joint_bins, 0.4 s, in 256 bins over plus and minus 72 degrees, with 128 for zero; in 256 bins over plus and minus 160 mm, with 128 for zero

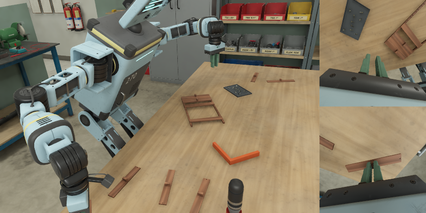R joints 106 93 -84 72 -86 82 -62, 358 -725 71, 0 0 -100, 65 -76 0, 7. L joints 122 69 -81 121 96 -99 21, 429 330 170, 0 0 -100, -51 -86 0, 17. Torso joints 349. Base. Camera 800 -1059 674, -42 78 -47, 90 44 -7

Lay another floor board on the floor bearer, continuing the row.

128 128 129 128 127 130 128 0 128 128 128 128 128 128 128 39 128 128 128 128
